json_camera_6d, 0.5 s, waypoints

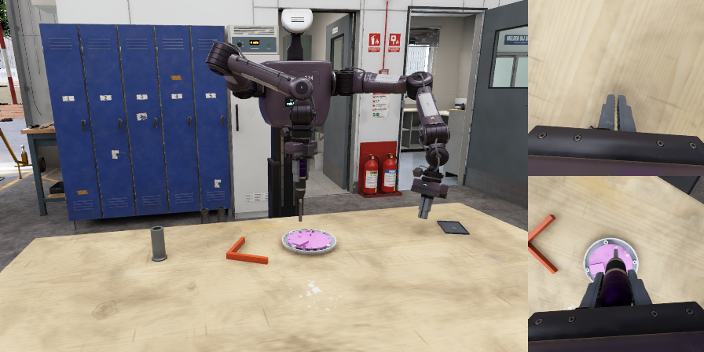R 124 4 1217, 2 97 24, 76 -17 63, 34. L 557 137 1274, -19 98 9, -46 -17 87, 4. Base. Camera 1273, -2 -97 -24
{"right": {"position": [0.124, 0.004, 1.217], "rotation": [-0.654, -0.169, 0.738, 0.757, -0.169, 0.632], "gripper": 0.034}, "left": {"position": [0.557, 0.137, 1.274], "rotation": [-0.869, -0.126, -0.478, -0.456, -0.169, 0.874], "gripper": 0.004}, "base": [0.000, 0.000, 0.000]}

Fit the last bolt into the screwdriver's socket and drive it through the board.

{"right": {"position": [0.124, 0.003, 1.216], "rotation": [-0.654, -0.168, 0.738, 0.757, -0.169, 0.632], "gripper": 0.000}, "left": {"position": [0.689, 0.140, 1.300], "rotation": [-0.915, 0.101, -0.389, -0.402, -0.210, 0.891], "gripper": 0.008}, "base": [0.000, 0.000, 0.000]}
